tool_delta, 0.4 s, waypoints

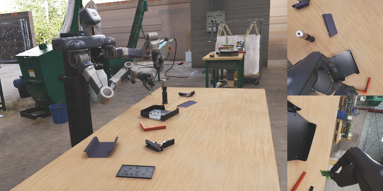R 24 378 1749, 15 55 -82, 98 -1 18, 0, tips 16 39 123, 17 50 125, 7 45 63, -10 43 56, -22 42 51. L 90 265 1893, -14 61 -78, -41 -75 -52, 13, tips 15 -27 125, 15 -67 125, 6 -44 74, -10 -40 66, -21 -39 59. Base. Camera 580, -1 23 97, 100 6 0

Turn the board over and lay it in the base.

R485507474504475450500t503511496i501494498m500500500r499500500l501499501 L500500500500500500501t500500500i500500500m500501499r500500500l500500500
